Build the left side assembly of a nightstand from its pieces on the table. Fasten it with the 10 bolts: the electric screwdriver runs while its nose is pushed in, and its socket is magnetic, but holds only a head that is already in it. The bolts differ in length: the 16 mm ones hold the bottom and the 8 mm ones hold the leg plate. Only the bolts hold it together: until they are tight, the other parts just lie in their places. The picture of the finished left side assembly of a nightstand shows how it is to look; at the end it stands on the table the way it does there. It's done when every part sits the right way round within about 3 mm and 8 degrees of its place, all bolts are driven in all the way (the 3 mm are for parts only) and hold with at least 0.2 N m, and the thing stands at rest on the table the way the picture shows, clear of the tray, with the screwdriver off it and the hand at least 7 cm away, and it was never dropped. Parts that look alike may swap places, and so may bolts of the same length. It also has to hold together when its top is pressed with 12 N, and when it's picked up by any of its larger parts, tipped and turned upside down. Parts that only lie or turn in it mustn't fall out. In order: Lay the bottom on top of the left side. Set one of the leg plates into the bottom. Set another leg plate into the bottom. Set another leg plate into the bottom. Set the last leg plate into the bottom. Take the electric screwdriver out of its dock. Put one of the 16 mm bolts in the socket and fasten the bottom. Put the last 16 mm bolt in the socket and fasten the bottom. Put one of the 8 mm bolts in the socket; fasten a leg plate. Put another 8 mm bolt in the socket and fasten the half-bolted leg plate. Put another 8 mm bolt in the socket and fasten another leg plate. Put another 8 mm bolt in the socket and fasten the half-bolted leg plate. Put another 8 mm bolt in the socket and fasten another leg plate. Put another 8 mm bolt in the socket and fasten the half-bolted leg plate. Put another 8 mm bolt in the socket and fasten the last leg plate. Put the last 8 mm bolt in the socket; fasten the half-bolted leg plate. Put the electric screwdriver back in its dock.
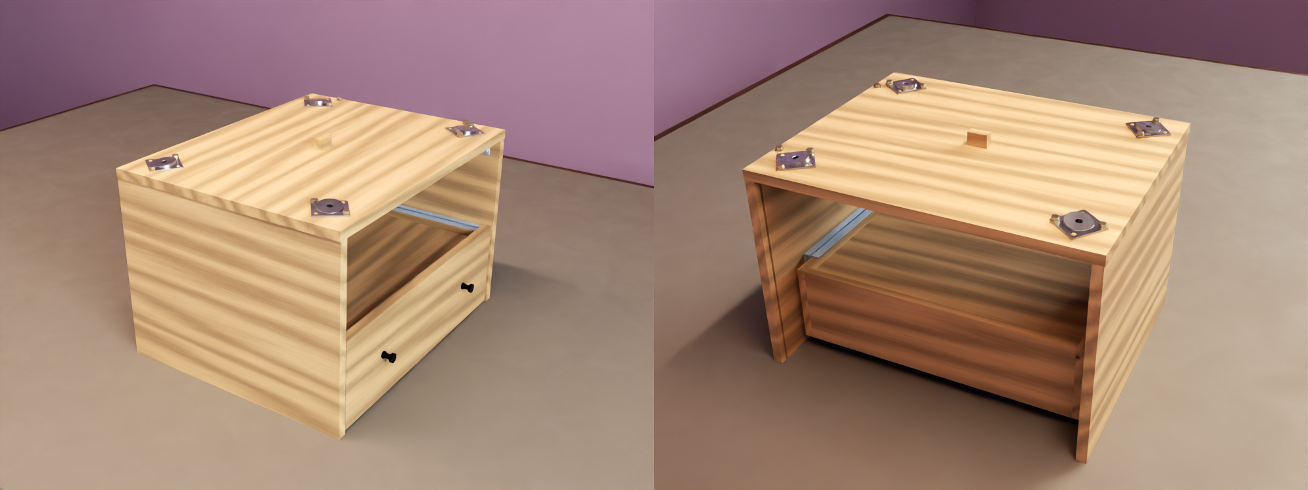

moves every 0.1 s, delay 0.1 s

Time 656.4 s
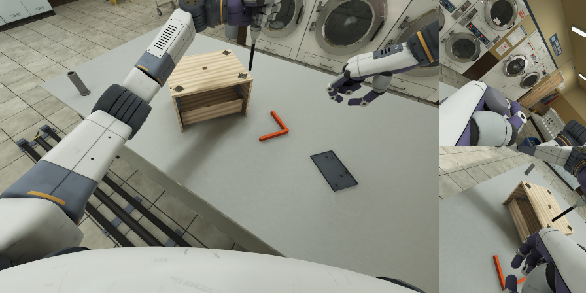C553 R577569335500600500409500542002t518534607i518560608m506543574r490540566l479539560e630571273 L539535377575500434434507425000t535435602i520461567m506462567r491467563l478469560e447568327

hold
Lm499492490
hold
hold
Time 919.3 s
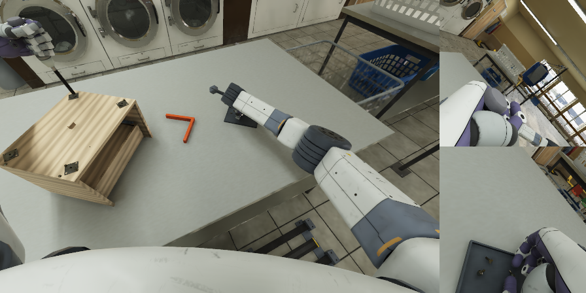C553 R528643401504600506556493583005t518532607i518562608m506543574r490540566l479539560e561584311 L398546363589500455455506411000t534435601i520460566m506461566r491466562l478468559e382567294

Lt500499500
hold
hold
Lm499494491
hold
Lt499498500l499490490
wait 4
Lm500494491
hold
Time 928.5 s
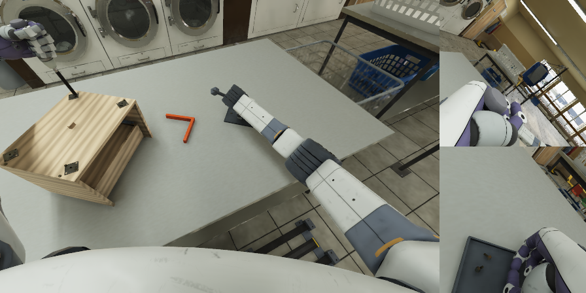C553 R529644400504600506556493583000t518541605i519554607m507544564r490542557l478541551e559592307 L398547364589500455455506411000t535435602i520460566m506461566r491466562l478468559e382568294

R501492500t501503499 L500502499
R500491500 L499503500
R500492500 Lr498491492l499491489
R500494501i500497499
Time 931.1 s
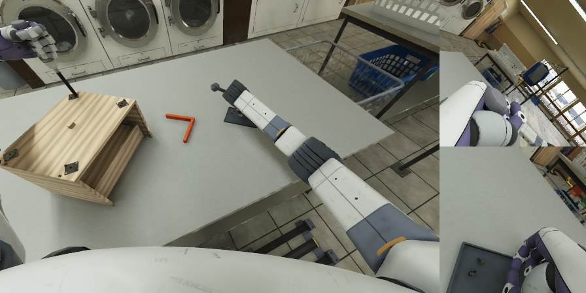C553 R530640400504600506556493583000t518541605i519554607m507544564r490542557l478541551e560591307 L399547364589501455455506411000t535434602i520460566m505461566r491466562l478468559e382568294

L499501498
hold
L500500498
L501499500l500492490
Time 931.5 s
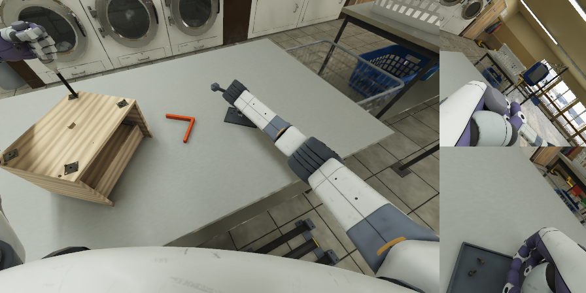C553 R530640400504600506556493583000t518541605i519554607m507544564r490542557l478541551e560591307 L398548363589501455455506411000t534435602i520460566m505461566r491466562l478468559e382568294

L501500500
L501501501500500500500
L500501500
L500500500
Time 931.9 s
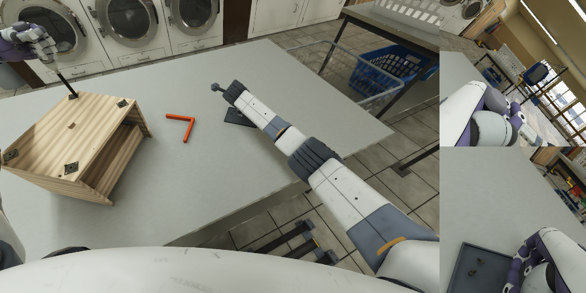C553 R530640400504600506556493583000t518541605i519554607m507544564r490542557l478541551e560591307 L398548364589500455455506411000t534435602i520460566m505461566r491466562l478468559e382568294

Lm501494491
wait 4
Lm500494491
hold
L500500500
L500503500m499494491
L501506500i500493491
L501508500t500498499
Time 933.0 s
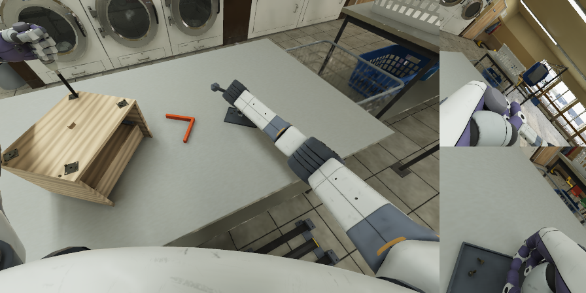C553 R530640400504600506556493583000t518541605i519554607m507544564r490542557l478541551e560591307 L398549364589501455455506411000t534435602i520460566m505461566r491466562l478468559e383568295

L500509501
L499508501
L499508502
hold
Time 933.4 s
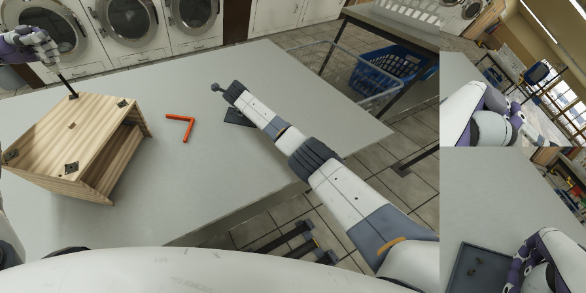C553 R529640401504600506556493583000t518541605i519554607m507544564r490542557l478541551e560591308 L398550364589502455455507411000t535435602i520460566m505461566r491466562l478468559e382569294

hold
hold
L499507502i501493491
hold
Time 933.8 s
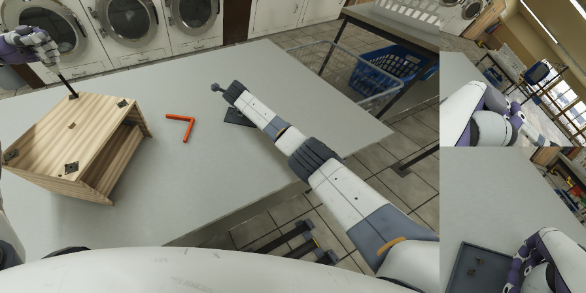C553 R529639401504600506556493583000t518541605i519554607m507544564r490542557l478541551e560591308 L398550364589502455455507411000t535435602i520460566m505461566r491466562l478468559e382569295

Rt500503498
hold
L499507503l500492491
hold
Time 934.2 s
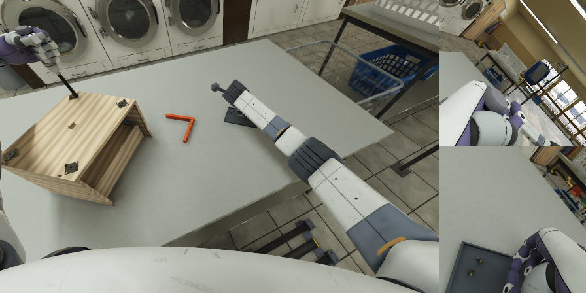C553 R529639400504600506556493583000t518541605i519554607m507544564r490542557l478541551e560591308 L398550364589502455455507411000t535435602i520460566m505461566r491466562l478468559e382569294

L499507502
hold
Lm500493491
L499507503
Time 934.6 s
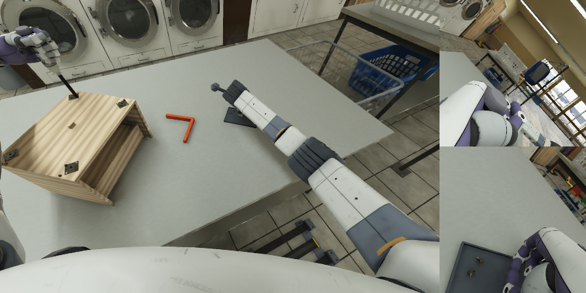C553 R529639401504600506556493583000t518541605i519554607m507544564r490542557l478541551e560591308 L398551364589502455455507411000t535435602i520460566m505461566r491466562l478468559e382569294

Lt499499499
hold
L499507502
L499507502
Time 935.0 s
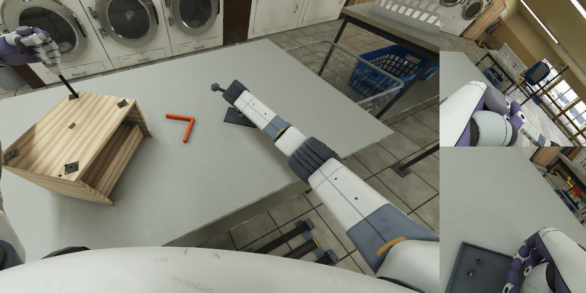C553 R529639401504600506556493583000t518541605i519554607m507544564r490542557l478541551e560591308 L398551364589502455455507411000t535435602i520460566m505461566r491466562l478468559e382569295

Ll499492490
hold
L499507502t499498499
hold
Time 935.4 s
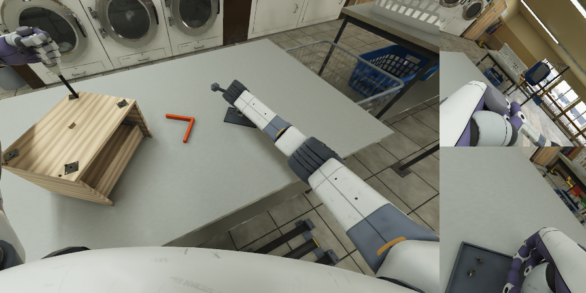C553 R529639401504600506556493583000t518541605i519554607m507544564r490542557l478541551e560591308 L398551364590502456456507411000t534435602i520460566m505461566r491466562l478468560e382569294

hold
L499507503l500492489
hold
hold
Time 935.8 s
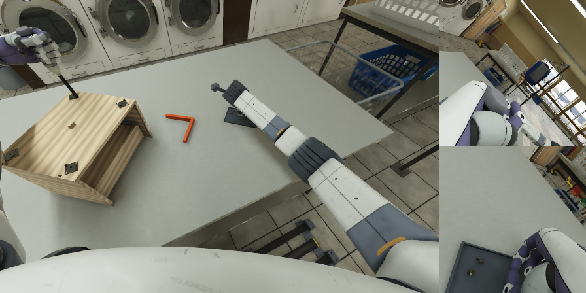C553 R529639401504600506556493583000t518541605i519554607m507544564r490542557l478541551e560591308 L398551364589503455455507411000t534435602i520460566m505461566r491466562l478468559e382569294

hold
Lm500494491
hold
Li501494490
hold
Ll500492489
hold
hold
hold
hold
Lr498491491
Lt500499499
hold
Li501493491
hold
Lm500494490
Lr499490492
hold
Li500493491m499494491
hold
hold
hold
Lt499498500
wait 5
Lt499498498
Ll501492489
Li501493491
hold
hold
hold
Lm500493491
Ll500492490
hold
hold
hold
Lr499490493
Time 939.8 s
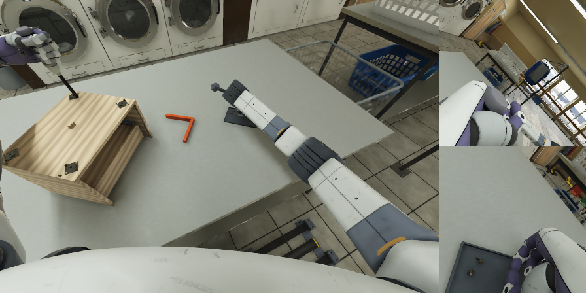C553 R529639401504600506556493583000t518541605i519554607m507544564r490542557l478541551e560591308 L398551364589502455455507411000t534435602i520460566m505461566r491466562l478468559e382569295

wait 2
R499499501 L499506502
R499493501 L499501502
R498487499502498499500 L499495502
R496484495506495497500 L501487501
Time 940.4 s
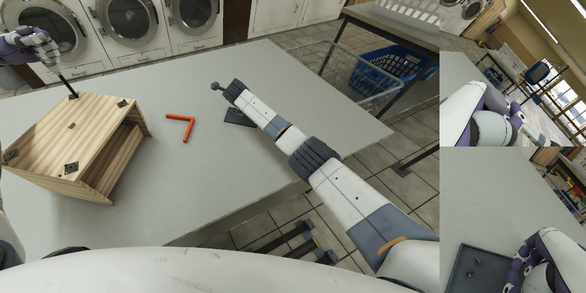C553 R529637400504600506556493583000t518541605i519554607m507544564r490542557l478541551e560591308 L398550364589502455455507411000t534435602i520460566m505461566r491466562l478468559e382569294

R494484489510492496500 L505481500l500492490
R493483485513491495500 L511475497500500501500e494495495
R493484483515490495500 L517476495500499503500t500498498r498491492
R492485483515489495500e526509488 L525481495500499504500
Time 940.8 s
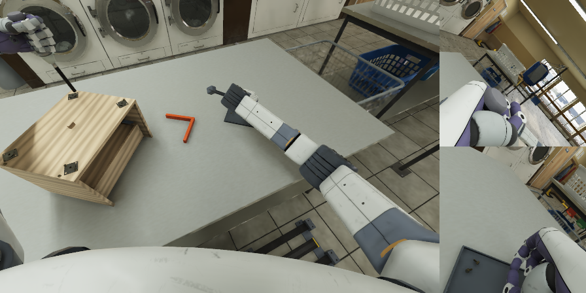C553 R527630396509597522545476586000t518541605i519554607m507544564r490542557l478541551e568595304 L402542363589502455455505411000t534435602i520460566m505461566r491466562l478468559e381567293

R491486484515488494500 L532486495500499504500
R491486484515488494500 L537491494500499505500
R492486483515489495500 L539493493500498506500
R493485484515489495500 L540495493500498506500t499499499
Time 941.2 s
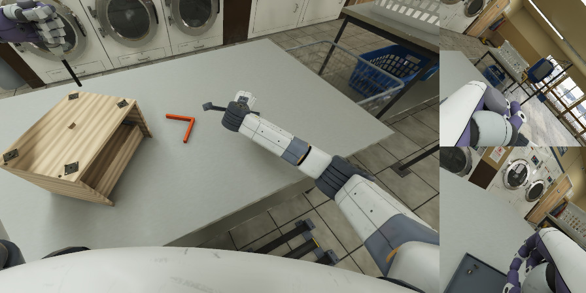C553 R524624390511589545527454585000t518541605i519554607m507544564r490542557l478541551e579599299 L415537361590507456456502410000t535434601i520460566m505461566r490466562l478468559e379569288

R493486484515489494500 L540496494500498506500r499490492
R493486484515489494500 L540497494500498506500
R492485484515488494500 L540498494500498506500t500499500e497498495
R493485484515488494500 L540498494500498506500
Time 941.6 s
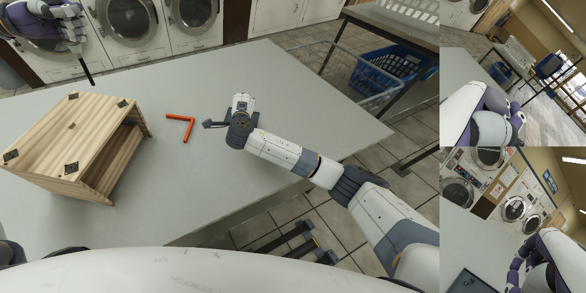C553 R521618385510578562512437577000t518541605i519554607m507544564r490542557l478541551e586601295 L430536359590513458458499409000t534435601i520460566m505461566r490466562l478468559e377571285

R493486484515489495500 L540498494500498506500
R493486485515489495500e517498494 L541498494501498506500
R493485486515489495500 L540498494501498506500
R493485485515488494500 L540497494500498506500r499490492
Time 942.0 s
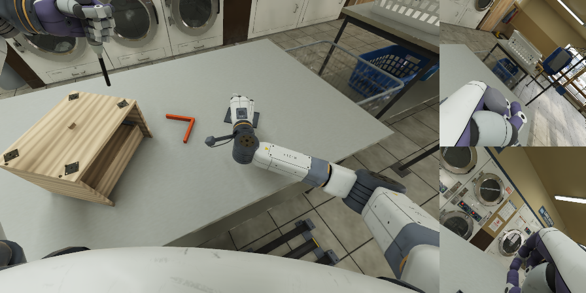C553 R517610378503560580493420560000t518541605i519554607m507544564r490542557l478541551e594600291 L449536356589521461461496408000t535435602i520460566m505461566r490466562l478468559e377570286

R494486484515488494500 L540497493500498506500m500493492e504492509
R494487485515489495500 L540498493500499506500
R493487486515489495500 L540498493500499506500
R493487486515489494500 L540498494500498506500
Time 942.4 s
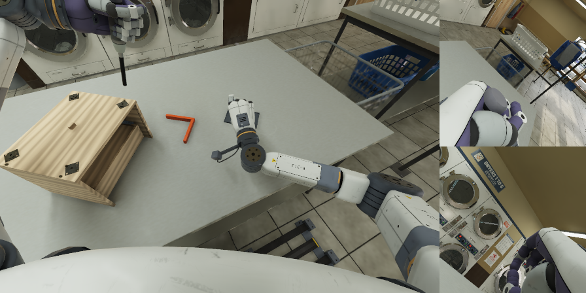C553 R514604372493541591478411539000t518541605i519554607m507544564r490542557l478541551e600599288 L466536354588528462462492408000t535435602i520460566m505461566r490466562l478468559e379569290

R494485486515488494500t500504498e514491499 L540497493500498506500t499498499
R494485486515488494500 L540497493500498506500
R494485486515488495500 L541498493500498507500
R493485487515489495500 L540498493500498507500m500494491e515486520
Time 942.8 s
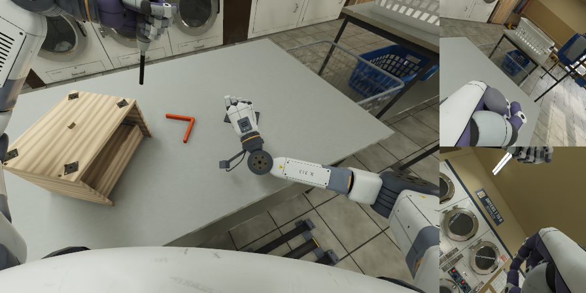C553 R511597366480522596465407514000t518541605i519554607m507544564r490542557l478541551e605596287 L483534351586535464465489407000t535435602i520460566m505461566r490466562l478468559e384566297

R494485487515489494500 L540498493500498506500
R494485487515488494500 L540498493501498506500
R494486487515488495500 L540498493501499506500r500490492
R494486487515488495500 L541498493500499506500
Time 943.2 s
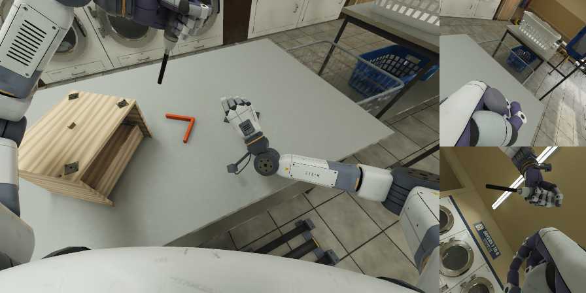C553 R508590361468506594458410491000t518541605i519554607m507544564r490542557l478541551e609591287 L497534349585541466468487406000t535435602i520460566m505461566r490466562l478468559e392561306

R494486488515488494500e505481509 L540498494500498506500i500493492
R494485488515489494500 L540498494500498506500
R493485488515489494500 L540498494500498507500
R493485488515488494500 L541498494500498507500r499491492
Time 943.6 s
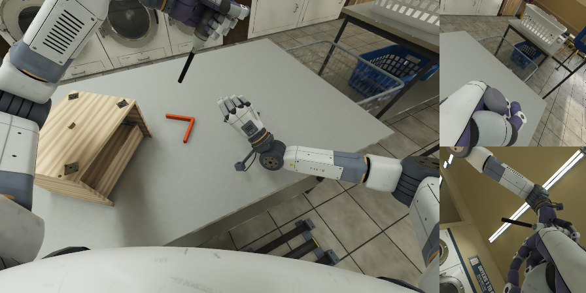C553 R504583355451487586454420462000t518541605i519554607m507544564r490542557l478541551e611584290 L516534346581548467472483406000t534435602i520460566m506461566r491466562l478468559e403556315

R494484488515488494500 L540498493500498506500i501493491
R494484487515489495500 L539499493500498506500e533480514
R493484487515489495500 L539499493501498506500r498491492
R493484487515488494500 L540498493501499506500
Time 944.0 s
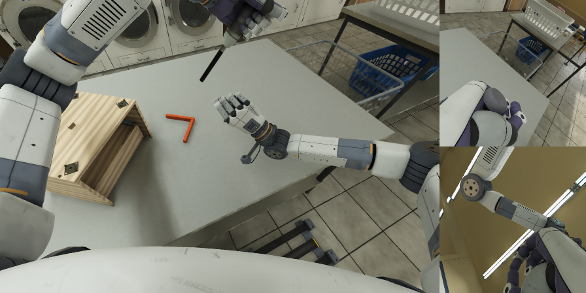C553 R501576349436474572457434438000t518541605i519554607m507544564r490542557l478541551e612577294 L533534343578555469475481405000t534435602i520460566m506461566r491466562l478468559e417549323

R494484489515488494500 L536499493500499506500l499492490
R494485489514489495500 L525503494500498505500
R494487490512491495500 L512507495
R494491492509493496500 L502509497500499502500i501493491
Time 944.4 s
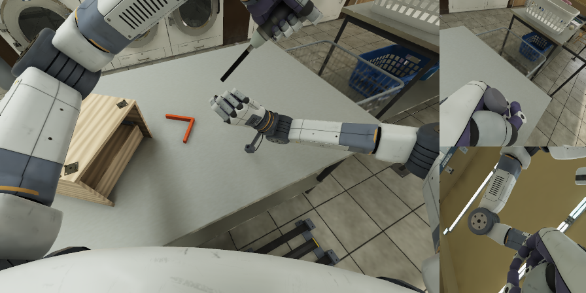C553 R498570344423467555464452420000t518541605i519554607m507544564r490542557l478541551e610568299 L546535341574560471479479404000t534435602i520460566m505461566r490466562l477468559e431542326

R496494496506495498500 L497510497500500502500
R499497498 L494511498l500492490
R500499500 L493511499
L492509499
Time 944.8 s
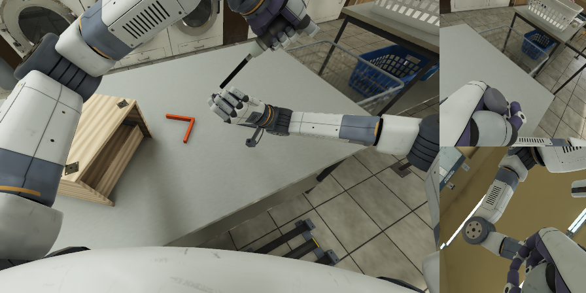C553 R497568342419465548467459415000t518541605i519554607m507544564r490542557l478541551e609564301 L545539340574561471479479404000t534435602i520460566m505461566r490466562l477468559e431544326

L493506499500500501500r500490492
L496503499t500498498
Ll501492490
hold
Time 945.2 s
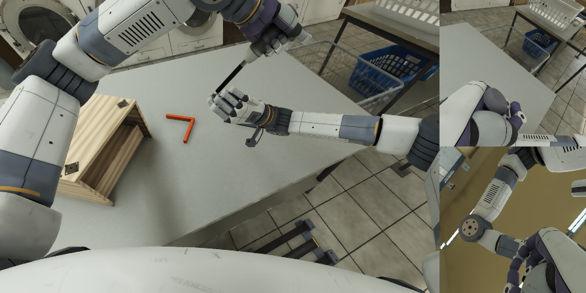C553 R497568342419465548467459415000t518541605i519554607m507544564r490542557l478541551e609564301 L543542340574561470479479404000t534435602i520460566m506461566r491466562l478468559e428546326

hold
Lt499499499
hold
Lr498491492
Lt499499500
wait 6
Lt500498499
hold
Ll500492490
Lr499490492
hold
Li502494490
hold
Rt501504498 Lm499494490
Li501493491
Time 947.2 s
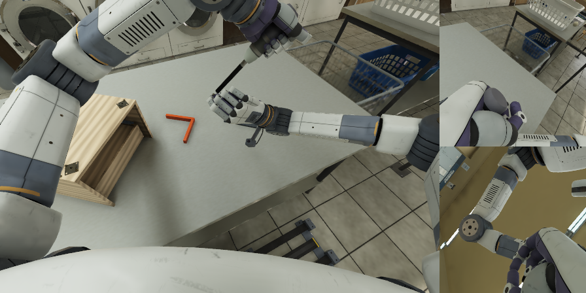C553 R497568342420465548467459415000t518541605i519554607m507544564r490542557l478541551e609564301 L543542340574561470479479405000t535435602i521460566m506461566r491466562l478468559e428546326

hold
hold
Lm500494491
Li500493491
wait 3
Ri500498499 Ll500492491
Lr500490492
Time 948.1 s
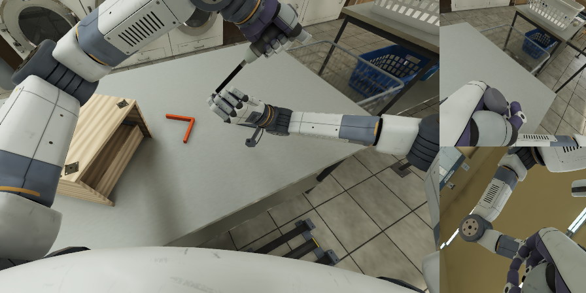C553 R497568342420465548467459415000t518541605i519554607m507544564r490542557l478541551e609564301 L543542340574561470479479404000t535435602i520460566m505461566r490466562l478468559e428546326

hold
hold
hold
hold
Lr499491492
Lm500493491
Li501493491l500492490
Lt499499499r498490492
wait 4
R500499500502498500500 L499499498498503501500
R500500500506493500500 L498498495495507500500t499498499m500493492e498501500
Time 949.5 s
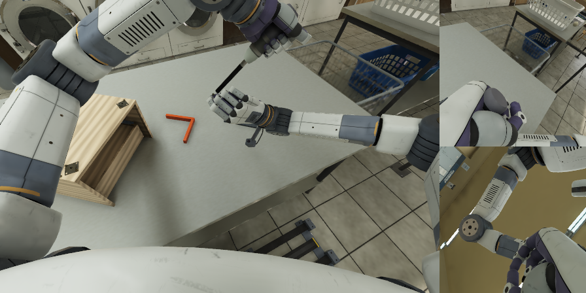C553 R497568342419465548467459415000t518541605i519554607m507544564r490542557l478541551e609564301 L543542340573561470479479405000t534435602i520460566m505461566r490466562l478468559e428546326

R500500501510489501500 L497498493492511500500
R500500502511488501500 L496498493491513499500
R499501501508491501500e485495512 L496498494492510499500
L498498497496505500500e500503500
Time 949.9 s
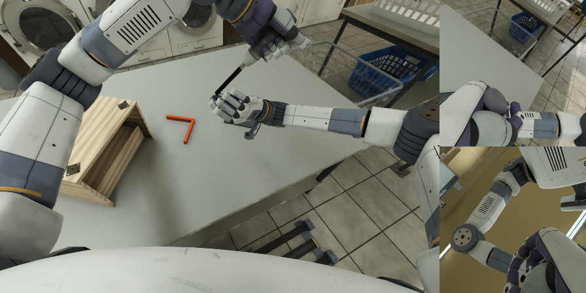C553 R497569342414459531481471406000t518541605i519554607m507544564r490542557l478541551e604563305 L541542336568555453464469412000t534435602i520460566m505461566r490466562l478468559e428549326

R500499500501499500500
Lr499490492
hold
R500500500 Lt500498499m500494491
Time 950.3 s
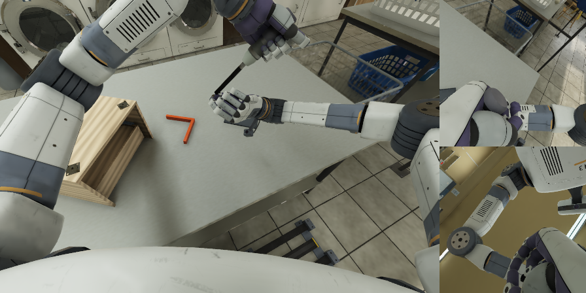C553 R497569342414458528483472405000t518541605i519554607m507544564r490542557l478541551e601561307 L541542336567554450462467414000t534435602i520460566m505461566r490466562l478468559e428550326

hold
hold
L500499499
Li501493492
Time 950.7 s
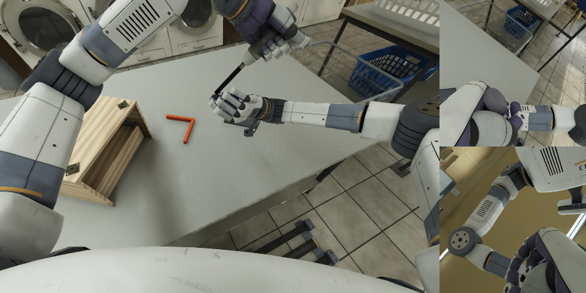C553 R497568342414458528483472406000t518541605i519554607m507544564r490542557l478541551e601561306 L541542336567554450462467414000t535435602i520460566m505461566r490466562l478468559e428550326

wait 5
Li501493491
hold
Lr500490492
hold
hold
hold
hold
Lr499491492
hold
hold
Lr498490492
hold
L499501499l500492489
L497503499
L497503499
L497501499t499499499
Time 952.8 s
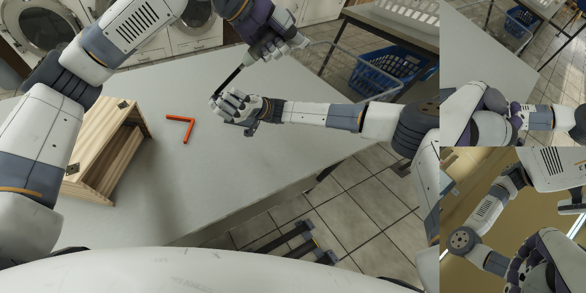C553 R497568342414458528483472406000t518541605i519554607m507544564r490542557l478541551e601561306 L540542335567554450462467414000t535435602i520460566m505461566r490466562l478468559e427551326

L498500499
hold
L500501500
L499501500
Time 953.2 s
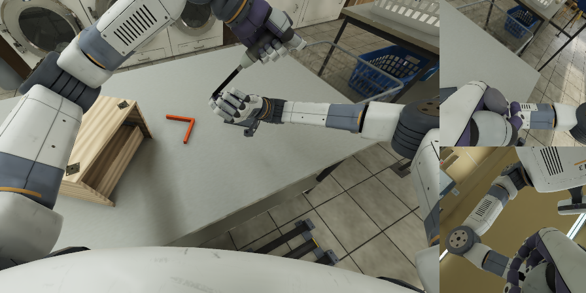C553 R497568342414458528483472406000t518541605i519554607m507544564r490542557l478541551e601561306 L540543335567554450462467414000t534435602i520460566m505461566r490466562l478468559e427551325

R500500500503496501500e492496505
R500500501507492501500e483490511 Li500493491l500492490
R499500501510489501500
R499500501510489500500 Lr499490492
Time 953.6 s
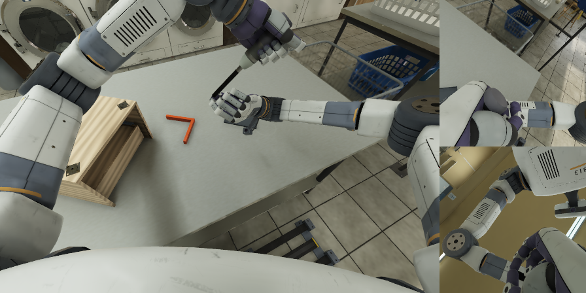C553 R497569341413457524486475404000t518541606i519554607m507544564r490542557l478541551e598559309 L540543335567554450462467414000t534435602i520460566m505461566r490466562l478468559e426552325

R500499500505495500500
R500499499498503500500
R501499499493508500500 L500500499
R501500499491510499500
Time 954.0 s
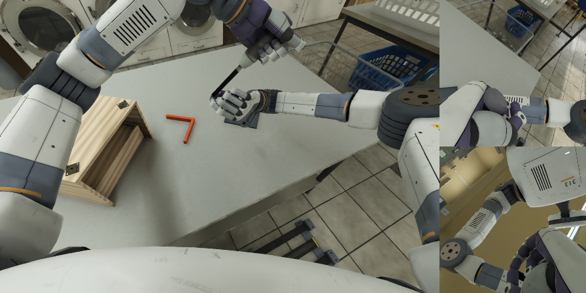C553 R496568341412455512495483402000t518541606i519554607m507544564r490542557l478541551e595558310 L539543335567554450462467414000t534435602i520460566m505461566r490466562l478468559e427551325

R500500499491509499500
R500500499493507500500 Li501494490
R500500500498502500500 L499500500
R500500500503498500500
